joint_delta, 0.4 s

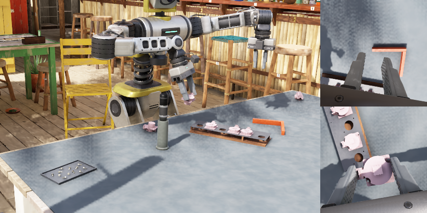R joints 86 57 -90 137 -111 77 69, 364 -147 167, 31 16 -94, 23 -97 -8, 53. L joints 107 56 -97 107 -79 94 -22, 420 250 245, -1 0 -100, 95 30 0, 27. Torso joints 385. Base. Camera 1397 -1352 589, -67 68 -29, 70 71 2

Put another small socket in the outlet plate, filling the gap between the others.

R449337447378322464550490 L502500501499502502499500 T498
